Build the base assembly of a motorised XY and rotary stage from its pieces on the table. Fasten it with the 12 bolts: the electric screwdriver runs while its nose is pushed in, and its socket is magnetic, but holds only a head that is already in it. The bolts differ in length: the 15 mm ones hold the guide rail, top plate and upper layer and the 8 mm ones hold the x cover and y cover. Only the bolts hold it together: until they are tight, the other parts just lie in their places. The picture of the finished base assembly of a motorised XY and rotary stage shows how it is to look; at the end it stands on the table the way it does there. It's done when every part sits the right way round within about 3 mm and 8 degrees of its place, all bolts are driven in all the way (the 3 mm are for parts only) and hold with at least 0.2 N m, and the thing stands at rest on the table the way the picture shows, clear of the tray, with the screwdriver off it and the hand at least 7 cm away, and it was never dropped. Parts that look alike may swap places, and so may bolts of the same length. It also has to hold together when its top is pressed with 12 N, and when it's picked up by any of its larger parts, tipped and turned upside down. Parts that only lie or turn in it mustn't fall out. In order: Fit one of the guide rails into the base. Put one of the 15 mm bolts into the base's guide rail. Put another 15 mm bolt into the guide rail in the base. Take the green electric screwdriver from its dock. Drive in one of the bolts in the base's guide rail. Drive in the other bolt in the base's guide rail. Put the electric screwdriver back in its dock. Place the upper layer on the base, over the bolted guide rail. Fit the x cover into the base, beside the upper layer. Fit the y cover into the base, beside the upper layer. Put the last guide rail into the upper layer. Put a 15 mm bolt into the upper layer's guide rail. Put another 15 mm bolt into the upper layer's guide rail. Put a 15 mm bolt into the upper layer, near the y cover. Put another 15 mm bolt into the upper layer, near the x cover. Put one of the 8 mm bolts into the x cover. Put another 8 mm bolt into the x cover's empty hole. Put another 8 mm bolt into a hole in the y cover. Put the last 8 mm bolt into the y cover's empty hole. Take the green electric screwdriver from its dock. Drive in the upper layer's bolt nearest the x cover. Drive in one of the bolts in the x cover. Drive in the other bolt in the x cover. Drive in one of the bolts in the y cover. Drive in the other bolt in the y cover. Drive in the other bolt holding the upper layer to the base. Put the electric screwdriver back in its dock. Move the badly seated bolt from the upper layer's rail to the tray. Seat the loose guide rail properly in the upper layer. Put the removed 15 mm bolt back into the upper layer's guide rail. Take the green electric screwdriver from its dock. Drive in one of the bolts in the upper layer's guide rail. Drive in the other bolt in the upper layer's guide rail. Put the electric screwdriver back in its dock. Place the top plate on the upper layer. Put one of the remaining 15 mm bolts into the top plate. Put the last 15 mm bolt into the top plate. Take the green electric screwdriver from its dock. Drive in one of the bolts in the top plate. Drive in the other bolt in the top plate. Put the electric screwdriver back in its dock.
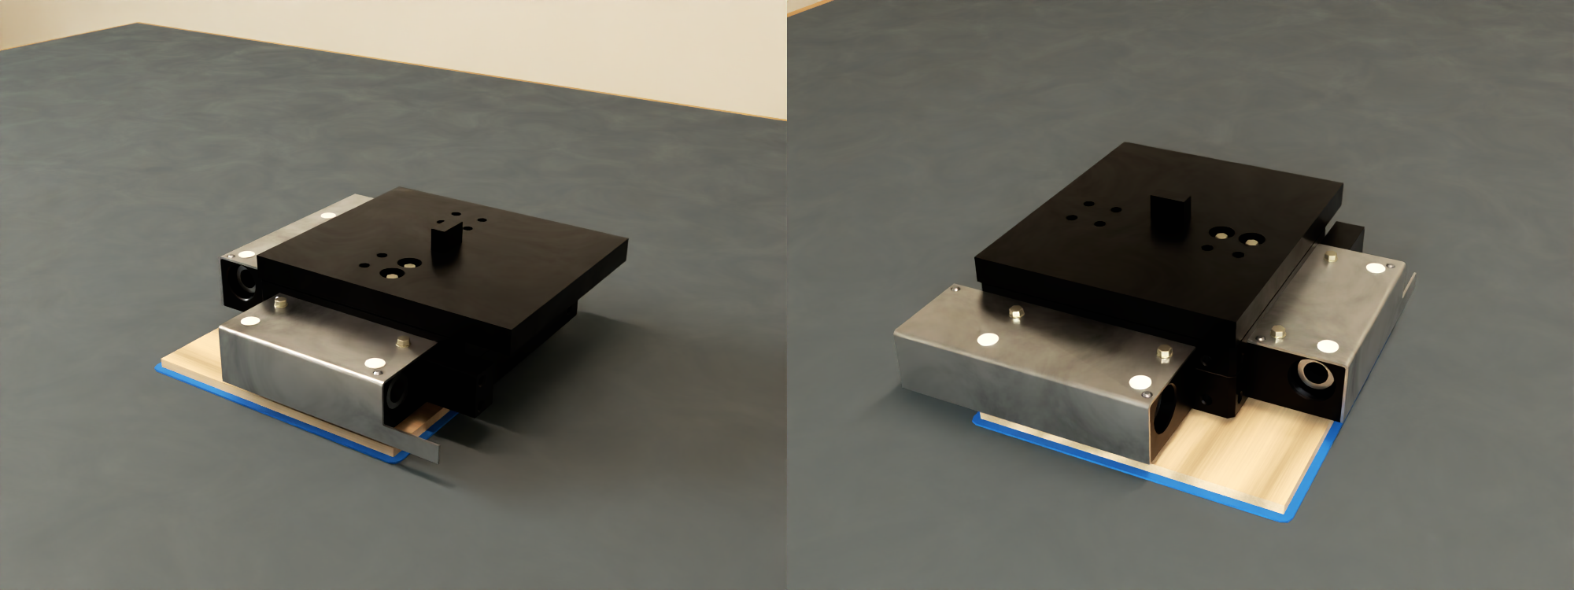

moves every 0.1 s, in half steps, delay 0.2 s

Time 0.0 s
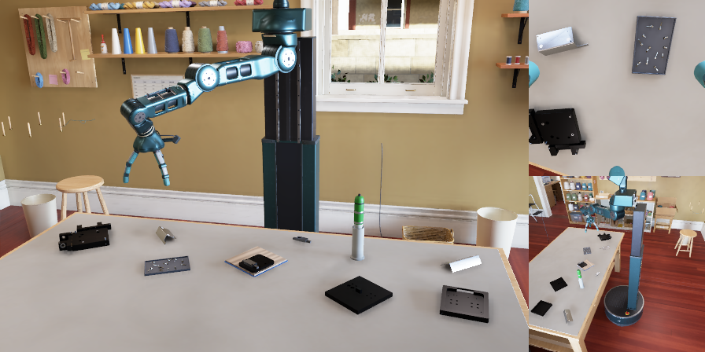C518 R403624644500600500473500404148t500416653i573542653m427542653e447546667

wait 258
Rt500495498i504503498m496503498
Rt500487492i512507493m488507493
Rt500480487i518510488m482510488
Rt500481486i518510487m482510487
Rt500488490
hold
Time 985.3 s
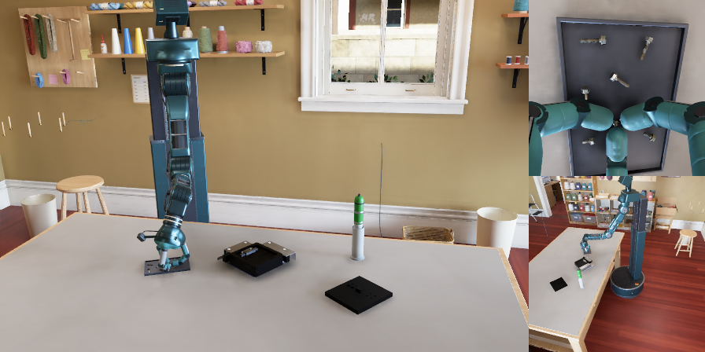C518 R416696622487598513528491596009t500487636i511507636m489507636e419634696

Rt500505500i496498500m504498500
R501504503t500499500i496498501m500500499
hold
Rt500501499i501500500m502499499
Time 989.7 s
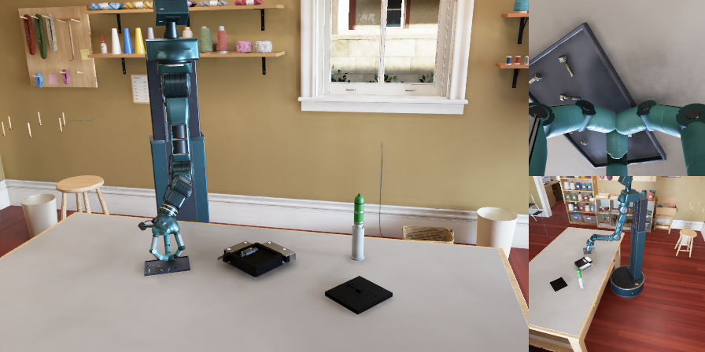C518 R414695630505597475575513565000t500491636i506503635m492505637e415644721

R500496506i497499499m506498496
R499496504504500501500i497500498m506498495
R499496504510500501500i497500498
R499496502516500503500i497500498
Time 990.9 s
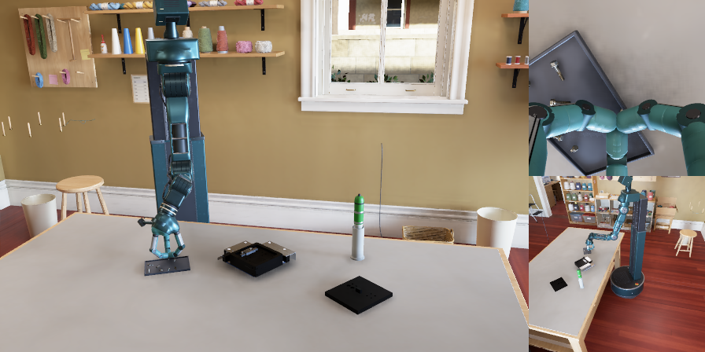C518 R413693632501600496574502567001t500491636i507504636m492505636e417641712

Rt500501500i495498495m505498497
R500500500i494498495m505498497
Ri494498494m505498497
Ri494498494m505499497
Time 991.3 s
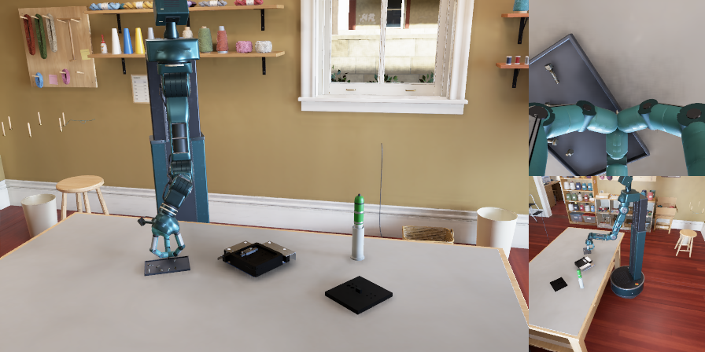C518 R413693633500600500574500567001t500492636i507504637m492505636e417641711

Ri494498495m505499498
Ri495498495m504499498
Rt500500501i496498497m503500499
Ri497499497m503500499
Rm502500499
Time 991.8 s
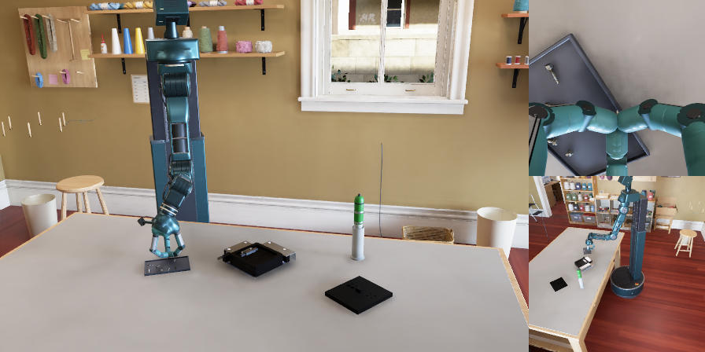C518 R413693633500600500574500567001t500492636i507504637m492505636e417641711

Rm502500500
Ri498499498m502500500
Ri499499499m501500500
Rt500500499i500500499
Rt500499500i501500500m499501500
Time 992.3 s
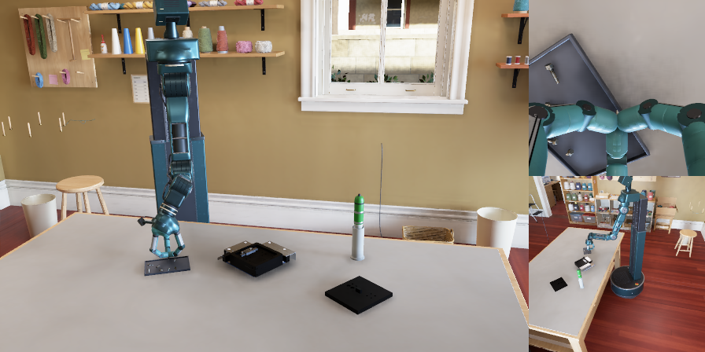C518 R413693633500600500574500567001t500492636i508504637m492504636e417641711

Rt500498500i501501500
Rt500499500
Rt500499500m499501500
Rt500499500i501501500m498501500
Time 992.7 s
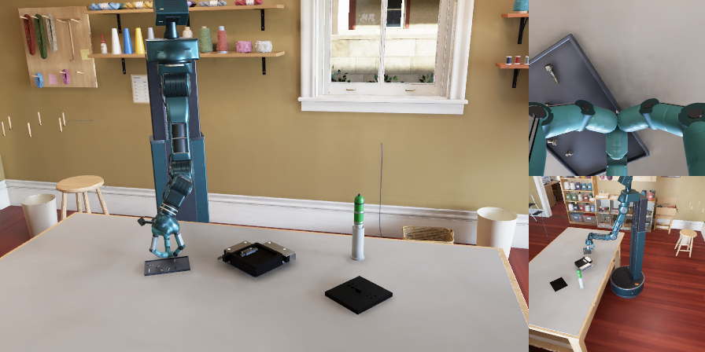C518 R413693633500600500574500567003t500490636i508505637m492505636e417641711

hold
Rt500499500i501501500
hold
hold
